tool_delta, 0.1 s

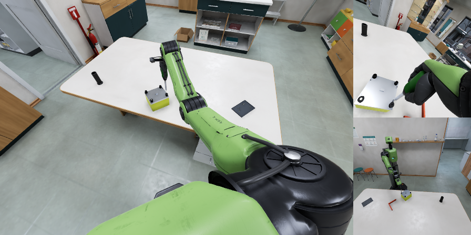R -73 486 641, -2 100 0, -24 0 97, 28, tips 15 24 124, 24 66 125, 6 67 126, -10 43 56. Base. Head -22 56. Camera 1505, 0 83 56, 100 0 0

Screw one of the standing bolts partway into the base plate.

R500500512500500500485t503531489i497483494m500484494r500500500 B500500500 E500499
